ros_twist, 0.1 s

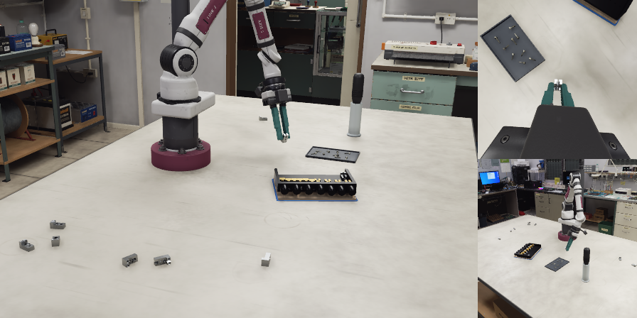R 249 191 53, 29 -25 -93, -67 -74 -1, 13. Camera 661 -1350 532, -32 89 -33, 94 34 1

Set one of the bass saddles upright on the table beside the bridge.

twist: {linear: {x: 0.047, y: -0.073, z: 0.011}, angular: {x: 0.54, y: 0.47, z: -0.27}}
gripper: {position: 0.000}
